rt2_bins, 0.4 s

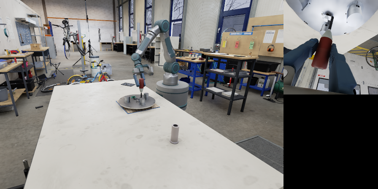R 442 245 174, -1 64 -77, -100 0 0, 37. Base. Camera 941 1380 530, -37 -87 -33, -92 39 1

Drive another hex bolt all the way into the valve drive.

0 128 128 128 128 128 128 177 128 128 128
